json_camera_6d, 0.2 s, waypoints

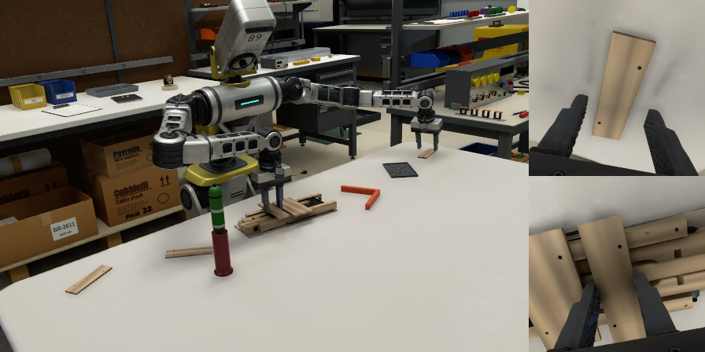R 26 91 1462, 6 94 34, -87 22 -45, 34. L 660 -120 1987, 21 83 52, -80 -15 58, 56. Base. Camera 1398, -7 -94 -34
{"right": {"position": [0.026, 0.091, 1.462], "rotation": [0.497, 0.268, -0.826, -0.866, 0.223, -0.448], "gripper": 0.034}, "left": {"position": [0.660, -0.120, 1.987], "rotation": [-0.556, 0.538, -0.633, -0.803, -0.152, 0.576], "gripper": 0.056}, "base": [0.000, 0.000, 0.000]}

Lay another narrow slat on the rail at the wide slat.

{"right": {"position": [0.026, 0.096, 1.462], "rotation": [0.493, 0.271, -0.827, -0.867, 0.232, -0.441], "gripper": 0.000}, "left": {"position": [0.663, -0.108, 1.989], "rotation": [-0.557, 0.538, -0.633, -0.802, -0.151, 0.577], "gripper": 0.056}, "base": [0.000, 0.000, 0.001]}
